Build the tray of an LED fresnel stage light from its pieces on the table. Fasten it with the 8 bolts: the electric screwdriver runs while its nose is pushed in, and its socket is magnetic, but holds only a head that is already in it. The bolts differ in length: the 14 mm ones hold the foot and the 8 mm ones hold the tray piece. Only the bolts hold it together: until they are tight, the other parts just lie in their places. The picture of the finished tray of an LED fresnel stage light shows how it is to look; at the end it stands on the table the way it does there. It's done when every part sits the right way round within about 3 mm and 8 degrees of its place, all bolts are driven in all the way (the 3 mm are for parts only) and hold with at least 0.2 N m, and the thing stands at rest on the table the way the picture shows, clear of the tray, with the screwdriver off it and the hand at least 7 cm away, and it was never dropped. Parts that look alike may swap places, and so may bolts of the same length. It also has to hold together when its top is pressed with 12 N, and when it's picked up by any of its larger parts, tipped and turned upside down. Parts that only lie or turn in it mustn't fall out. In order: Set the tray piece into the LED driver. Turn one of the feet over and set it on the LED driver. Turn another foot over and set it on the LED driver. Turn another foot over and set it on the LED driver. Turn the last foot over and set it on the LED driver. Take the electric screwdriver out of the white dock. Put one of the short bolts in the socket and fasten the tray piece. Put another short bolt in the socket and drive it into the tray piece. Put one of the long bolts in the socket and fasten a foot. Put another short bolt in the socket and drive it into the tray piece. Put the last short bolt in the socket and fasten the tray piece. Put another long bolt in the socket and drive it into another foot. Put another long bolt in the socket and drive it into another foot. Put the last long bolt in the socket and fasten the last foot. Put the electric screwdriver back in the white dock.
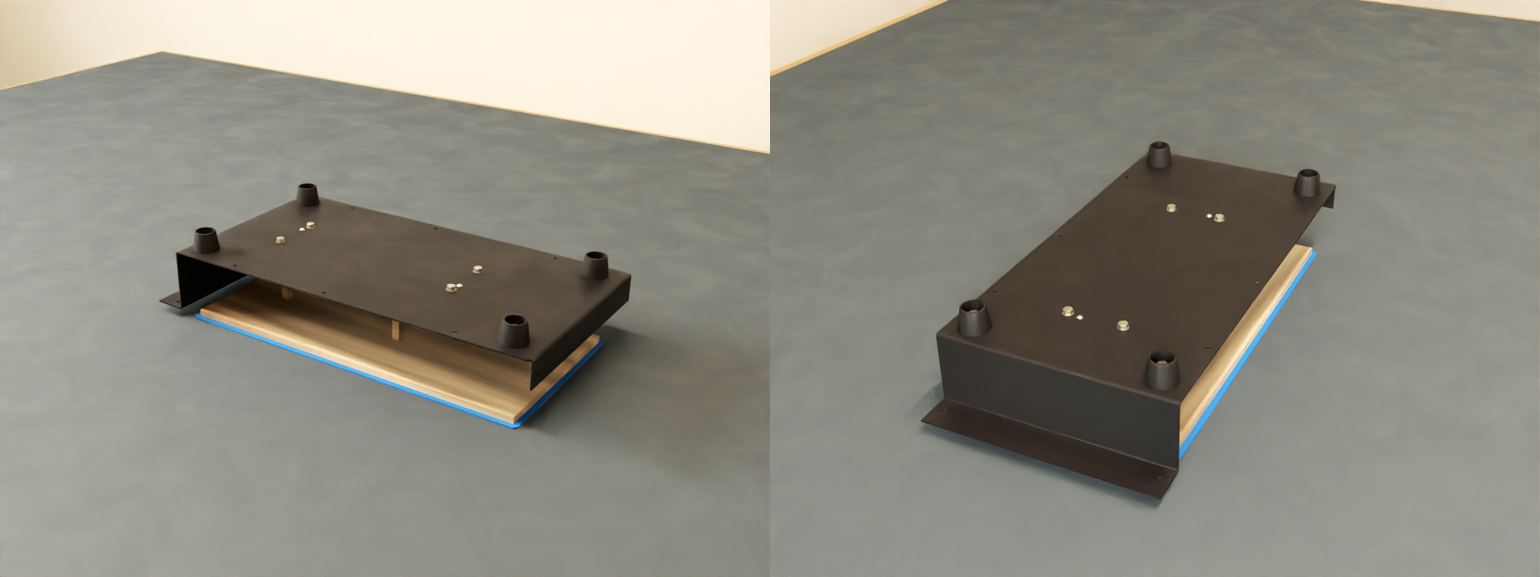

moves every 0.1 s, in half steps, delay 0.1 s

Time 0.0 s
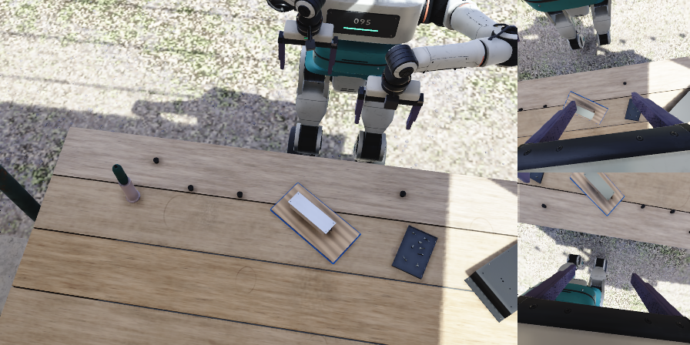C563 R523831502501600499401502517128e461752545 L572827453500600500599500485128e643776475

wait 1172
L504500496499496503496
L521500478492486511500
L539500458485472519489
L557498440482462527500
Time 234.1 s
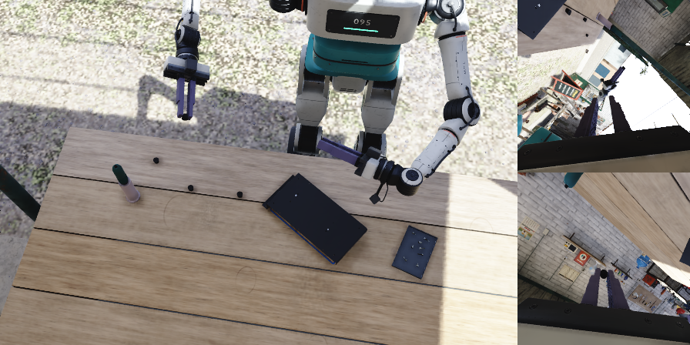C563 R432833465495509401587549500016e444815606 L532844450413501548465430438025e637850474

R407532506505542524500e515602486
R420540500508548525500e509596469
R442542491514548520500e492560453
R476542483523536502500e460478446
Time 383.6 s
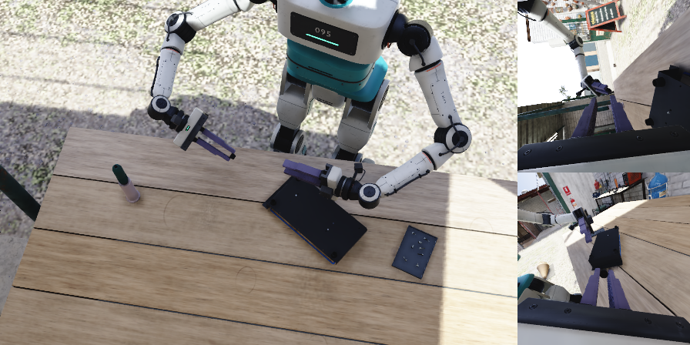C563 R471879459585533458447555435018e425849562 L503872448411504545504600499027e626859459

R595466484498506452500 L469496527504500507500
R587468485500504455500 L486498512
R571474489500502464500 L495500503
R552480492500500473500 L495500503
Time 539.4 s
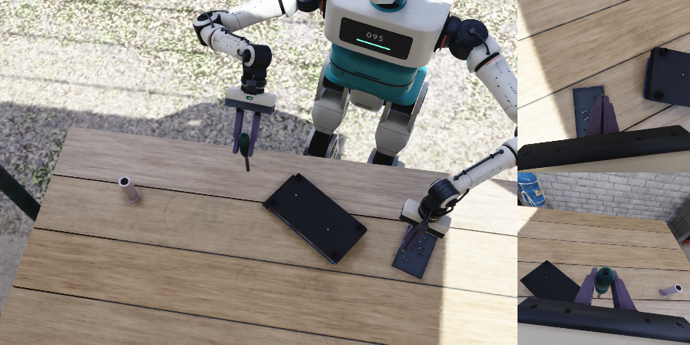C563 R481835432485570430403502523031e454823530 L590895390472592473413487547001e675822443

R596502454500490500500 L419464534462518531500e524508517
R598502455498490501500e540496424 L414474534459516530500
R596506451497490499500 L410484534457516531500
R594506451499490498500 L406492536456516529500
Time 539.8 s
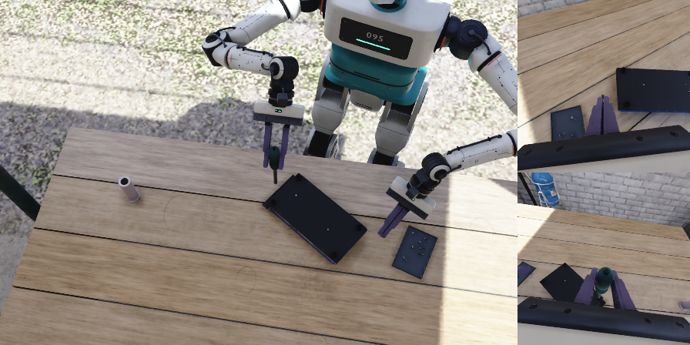C563 R500836423490570429401502516031e460823517 L575889396452575456422485560001e678824445

R594506451500490500500 L406500536455514527500
R596506450498490501500 L412506533457510526500
R596506450497488499500 L419510530461508524500
R592510451497488499500e557494449 L432512525465506520500
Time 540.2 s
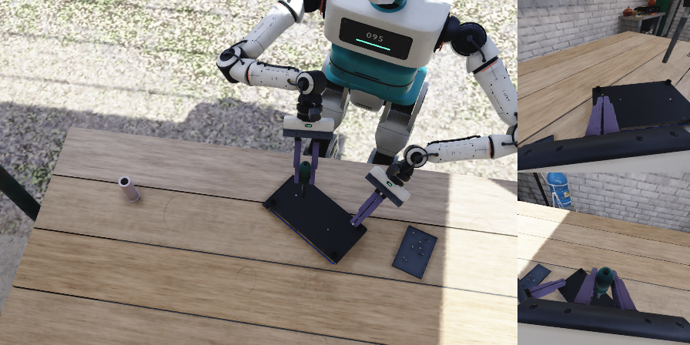C563 R523838410496569428400502508031e476823499 L552889405432544441432493573001e669846449

R583516456497490499500 L447512520473502513500
R563522466498492501500 L466506513482502509500
R536532482 L485502505
R514532493
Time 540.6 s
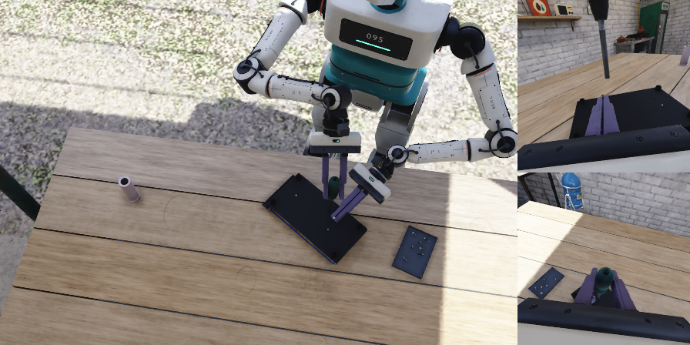C563 R539841402500569428400502502031e484823493 L542891409428528437434499575001e664857454

R504518498
hold
hold
hold
hold
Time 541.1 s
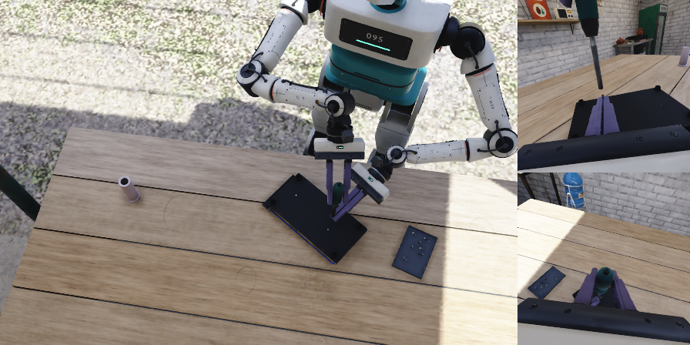C563 R540846401500569427400502501031e485826493 L542892409427527437434499575001e663857454

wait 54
R501500502
R502506504
R503512505
R502516504
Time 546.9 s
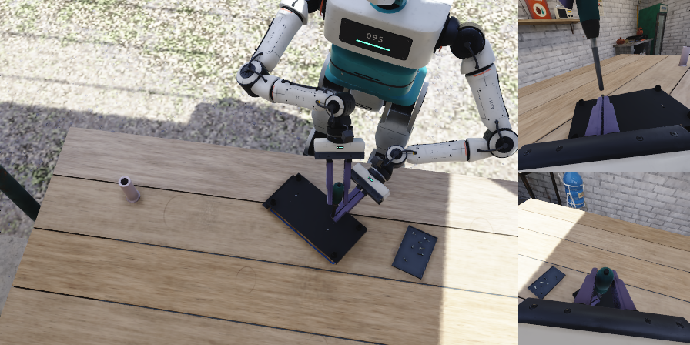C563 R541847402500569427400502501031e485827493 L542892409427527437434499575001e663857454

R499514503 L500498500
R498508501
R500504500
hold
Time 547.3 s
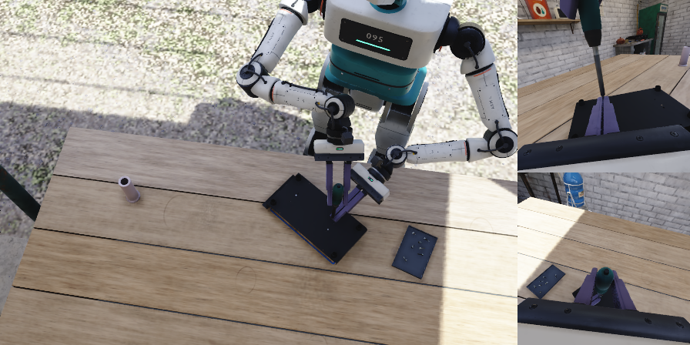C563 R541849402501569427400502501031e485828494 L542891409427527437434499575001e663857454

L500498500498500501500
hold
hold
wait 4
R503500501502486499500
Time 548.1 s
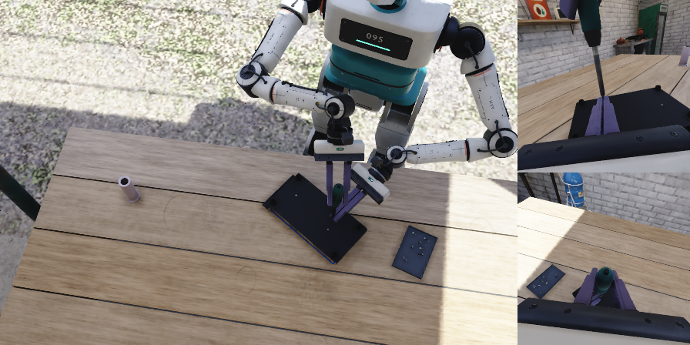C563 R541849402500569427400502501031e485828493 L542892409427527437434500575001e663857454

R507502501502470499500
R507502501500464500500
R508502503500464500500
R508500503500464500500
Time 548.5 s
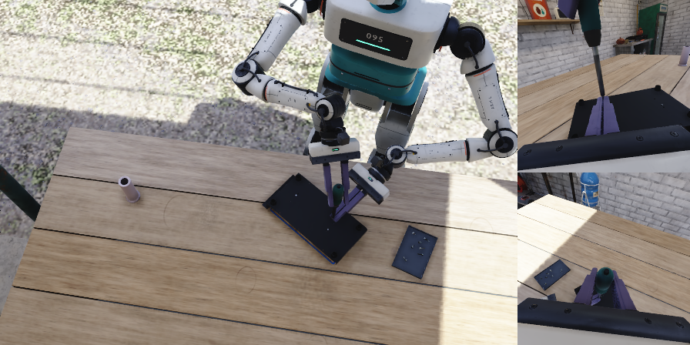C563 R542849402516569429402502480031e479829498 L542892409427527437434500575001e663857454

R508500503500464500500
R506500504500464500500
R506500504500464500500
R506502504500464500500
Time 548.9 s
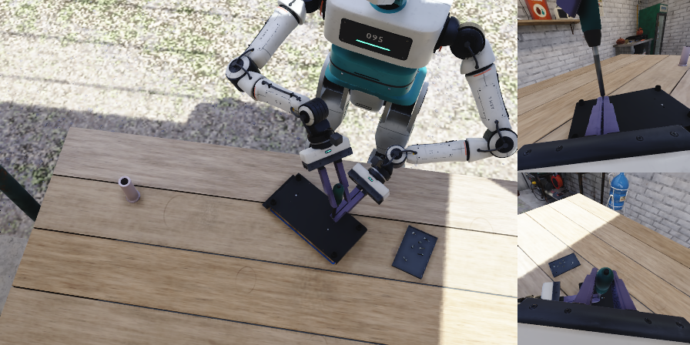C563 R544849403533569435410503457031e476829500 L542892409427527437434500575001e663857454

R506502504500464500500
R506500504498464501500
R507500505498464501500
R507500505498464501500
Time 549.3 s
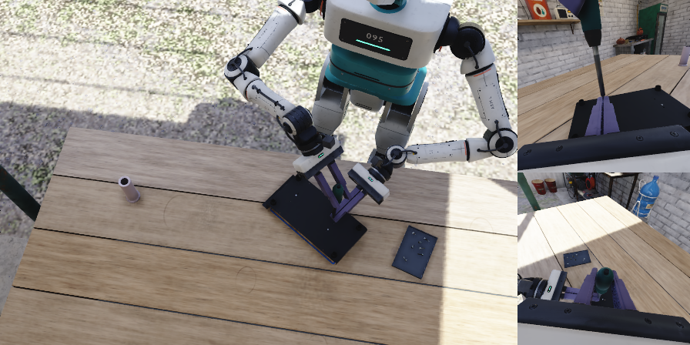C563 R546849404551569448427503432031e476829500 L542892409427527437434500575001e663857454

R505500506500464500500
R504500507500464500500
R505500506499464503500
R504500507499464503500
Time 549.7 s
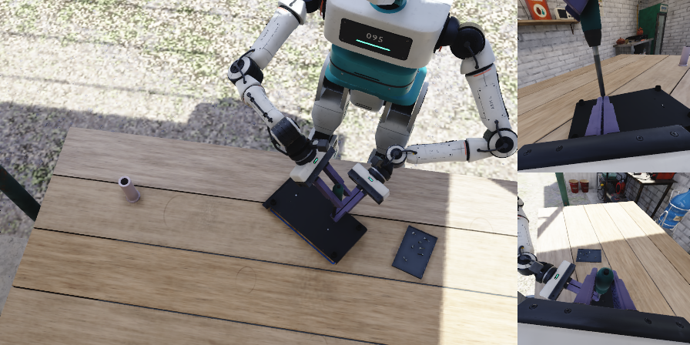C563 R547849406564568464449503414031e480828496 L542892409427527437434500575001e663857454

R503500505498464501500
R502500504500478500500
R501500502500492500500
hold
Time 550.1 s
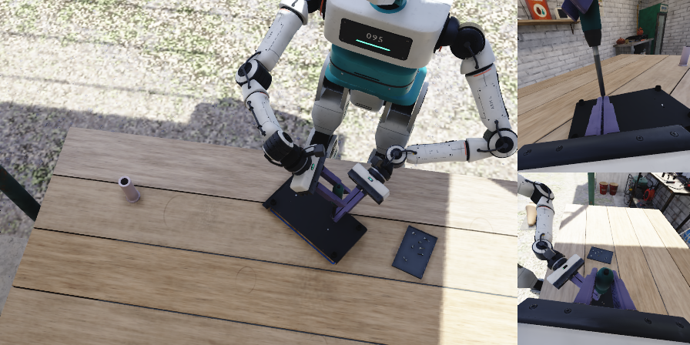C563 R548849407569569478468502405031e485825493 L542891409427527437434500575001e663857454

hold
Re519526497
hold
hold
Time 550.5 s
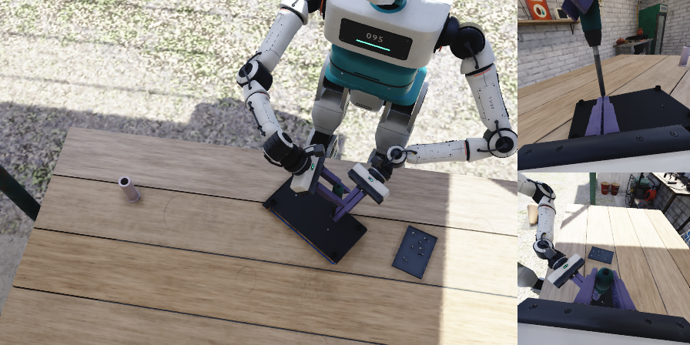C563 R547849407569569478468502405031e486827492 L542891409427527437434500575001e663857454

hold
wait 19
R500494500
R500490500
R502486499
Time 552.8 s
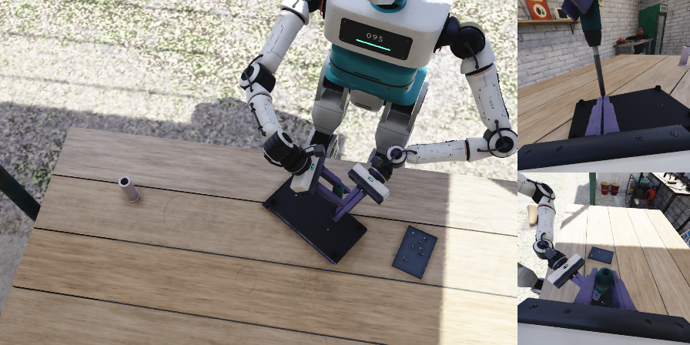C563 R547849407569569478468502405031e487828492 L542891409427526437434500575001e663857454

R502486499
R500488500
R500492500
R500494500
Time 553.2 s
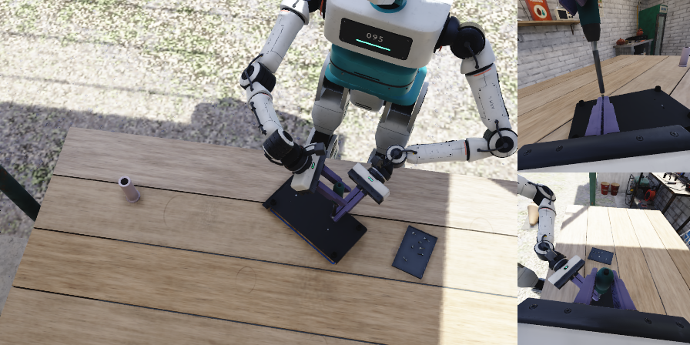C563 R548847407569569478468502405031e487827492 L542891409427526437434500575001e663857454

hold
hold
hold
hold
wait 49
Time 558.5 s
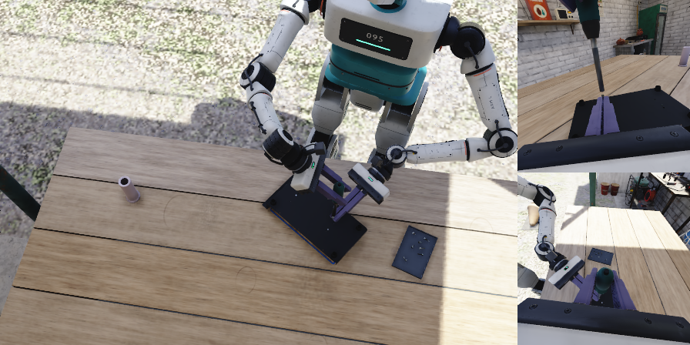C563 R548846407569569478468502405031e487827492 L542891409427526437434500575001e663857454

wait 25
L500500500497500504500
L497500499492500511500
L497500499489500514500
L498500501488500513500
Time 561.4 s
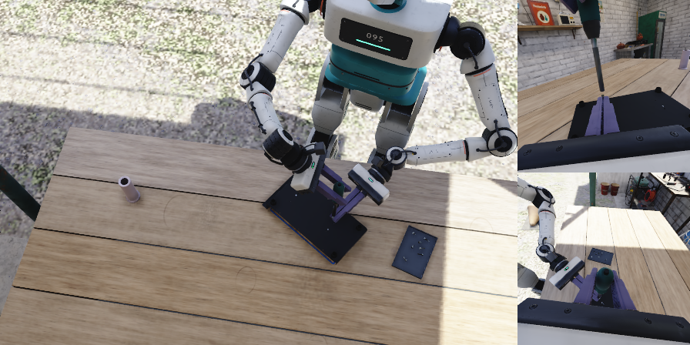C563 R548846407569569478468502405031e487827492 L542892409426521436434499576001e664859456

L500500500491500509500
hold
hold
L500500500
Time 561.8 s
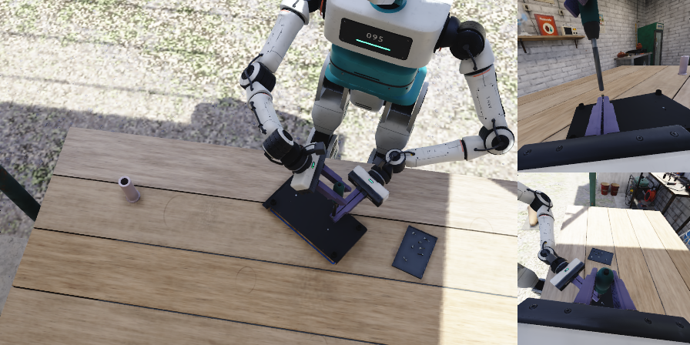C563 R548846407569569478468502405031e487827492 L541892408425513435434499575001e663863460

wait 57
R498500501
R497504499
R496508497
R497510499
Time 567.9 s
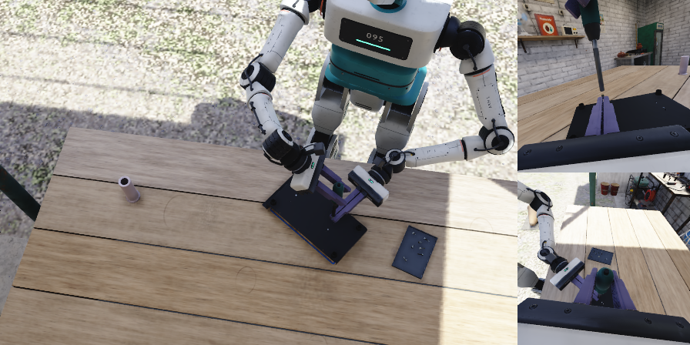C563 R547847407569569478468502405031e487827492 L541892408425513435434499576001e663863460

R500512500
R500508500
R500504500
hold
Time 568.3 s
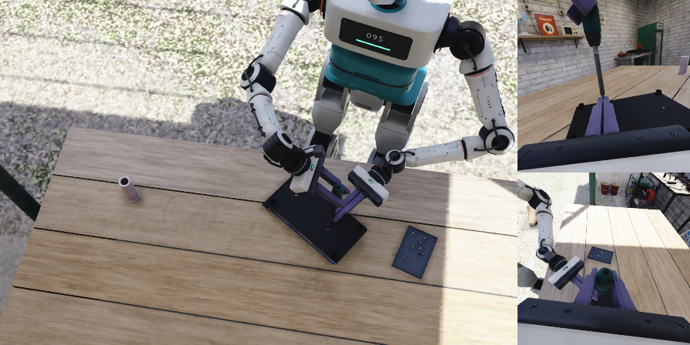C563 R547849407569569478468502405031e487828492 L541892408425513435434499576001e663863460

hold
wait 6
R499500498500512500500
R497502495500526500500
R496504496500534500500
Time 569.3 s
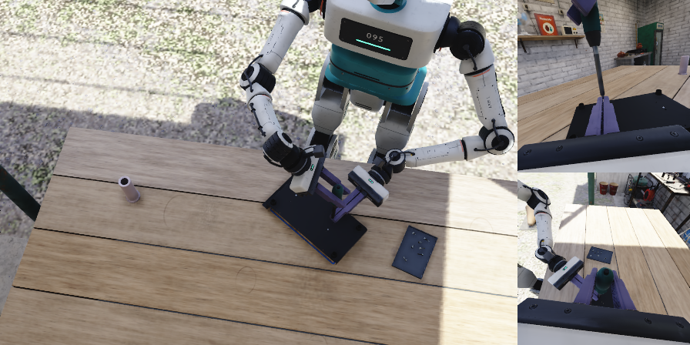C563 R547849406568569473462502408031e485830494 L541892408425514435434499576001e663863460

R496502496500536500500
R496502496500536500500
R496500496500536500500
R496502496502536499500
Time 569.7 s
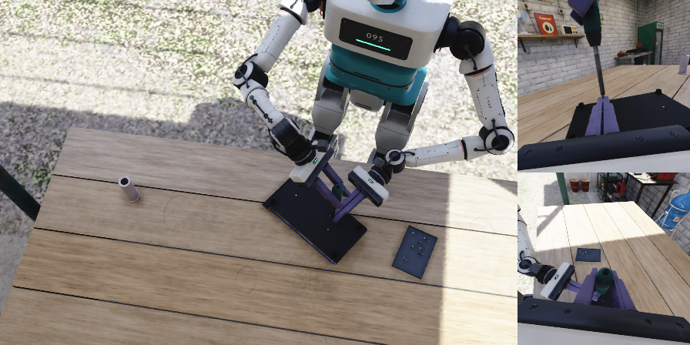C563 R546849405559569458441502420031e481834498 L541892408425514435434499576001e663863460

R496502496502536499500
R494502496502536499500
R494500496500536500500
R494500496500536500500
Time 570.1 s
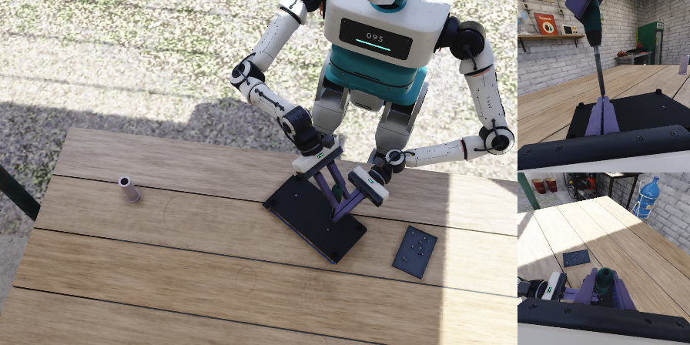C563 R545849403546568443421502439031e479836500 L541892408425514435434499576001e663863460

R494502496502536499500
R494502496502536499500
R495500498500536500500
R493500499500536500500
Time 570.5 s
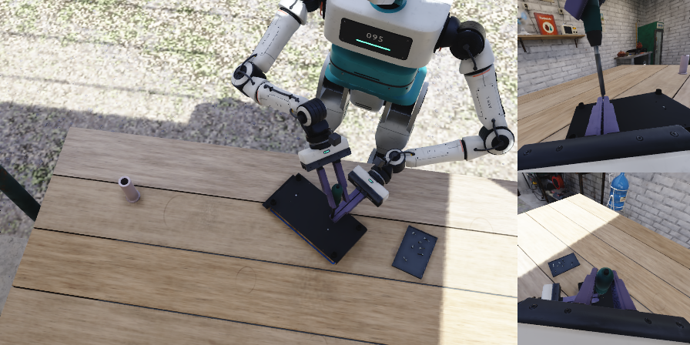C563 R543849402526569432406502466031e482836499 L541892408425514435434499575001e663863460

R493500499502536499500
R493500499502536499500
R494502501500536500500
R496502500500526500500
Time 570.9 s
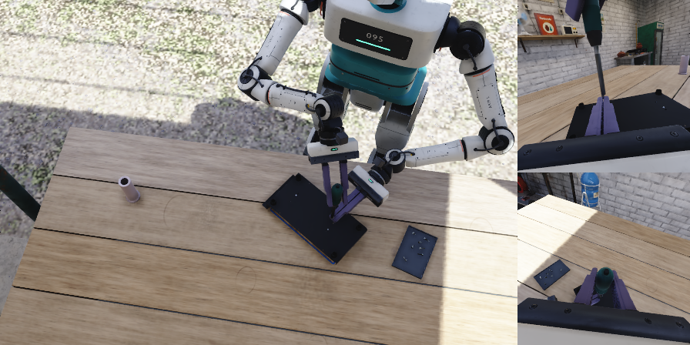C563 R541849402509569428401502490031e486836496 L541892408425514435434499575001e663863460

hold
hold
hold
Re528538502
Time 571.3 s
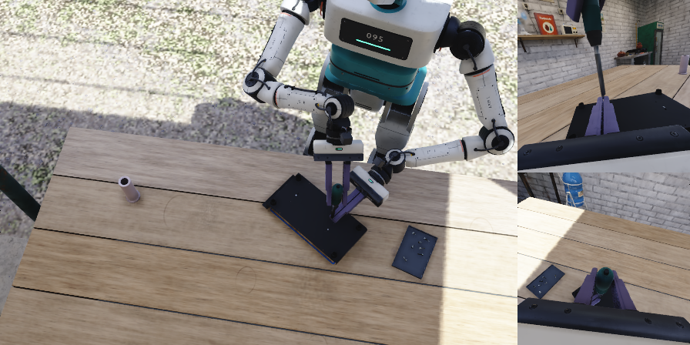C563 R540849402501569427400502502031e489836494 L541892408425514435434499575001e663863460

hold
hold
hold
hold
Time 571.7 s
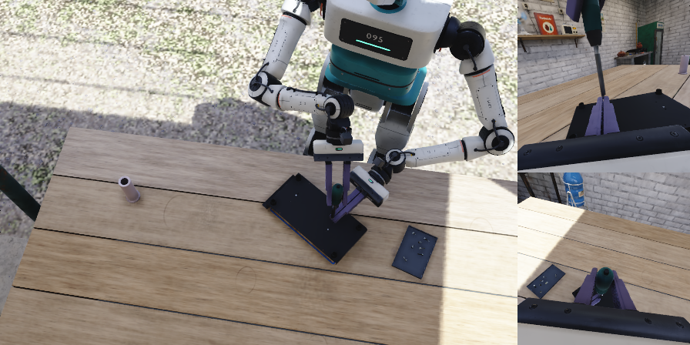C563 R540849402501569428400503501031e492841494 L541892408425514435434499576001e663863460

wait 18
R500498500
R500494500
R500490500
R500488500 L501500502
R500486500
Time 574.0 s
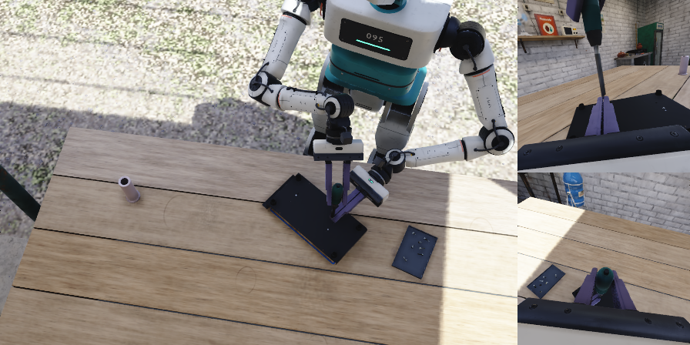C563 R540849402501569428400502501031e492840494 L541891408425513435434499576001e663863460

R500486500
R500490500
hold
hold
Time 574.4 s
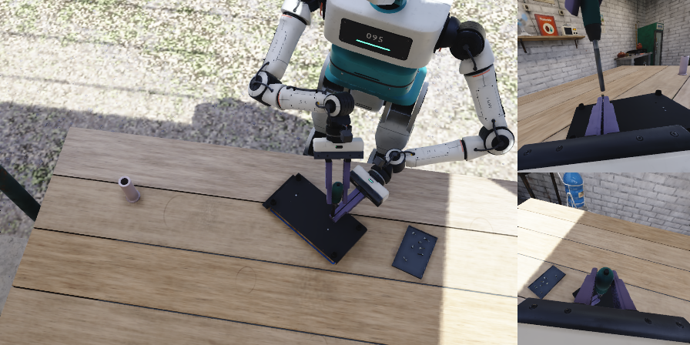C563 R540846402501569428400502501031e493839493 L541891408425513435434499576001e663863460

hold
hold
hold
hold
hold
L500500500
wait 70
R500500500
R503504501
R504508500
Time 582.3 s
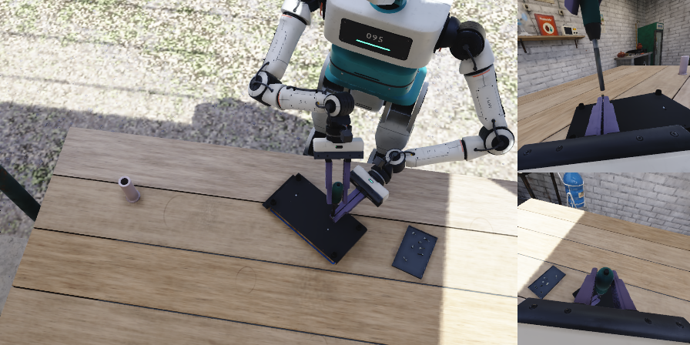C563 R540847402501569428400502501031e493839493 L541892408425513435434499575001e663863460

R503510501
R500510500
R500506500
R500502500
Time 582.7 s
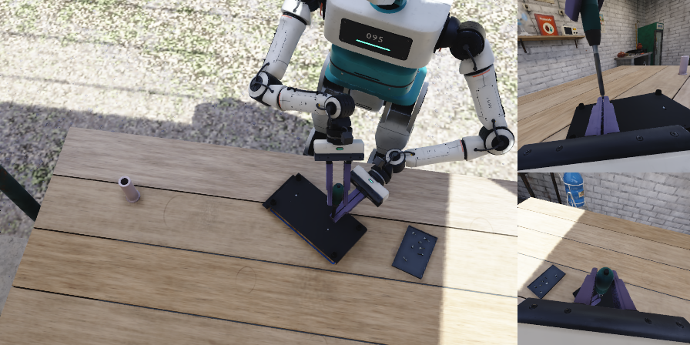C563 R541849402501569428400502501031e493841494 L541892408425513435434499576001e663863460

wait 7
R501500502500498500500
R503502501500484500500
R507504501500470500500
R505504502500464500500
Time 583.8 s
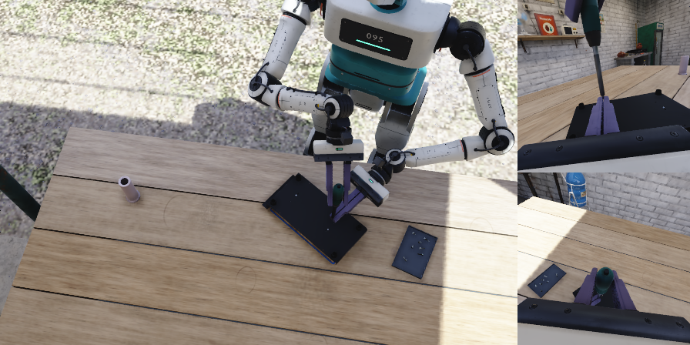C563 R541849402507569428400502493031e490841496 L542892408425514435434499576001e664863460

R508502503500462500500
R507500501500464500500
R508502503501464502500
R506502504501464502500
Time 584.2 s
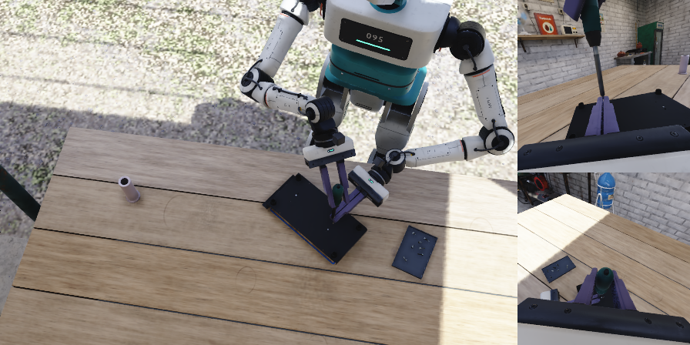C563 R543850402527569432406502466031e485841499 L541892408425514435434499576001e664863460

R506500504500464500500
R506500504500464500500
R506500504500464500500
R505500506500464500500
